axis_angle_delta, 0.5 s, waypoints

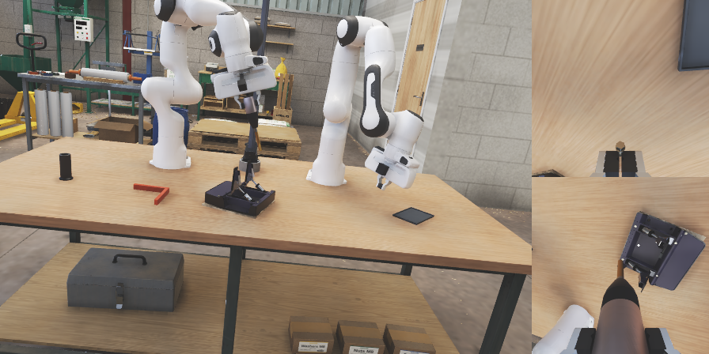R 485 -7 369, 1 32 -95, -2 -95 -32, 37. L 389 506 106, -1 -24 -97, 81 57 -14, 2. Camera 1781 46 527, -95 2 -30, -1 99 10

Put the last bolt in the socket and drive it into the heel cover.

right position: -3.0 8.8 -1.1; rotation: 1.00 -0.03 0.01 19.7; gripper: 2.7
left position: 1.7 -6.2 2.0; rotation: -0.18 0.30 0.94 33.1; gripper: 0.0
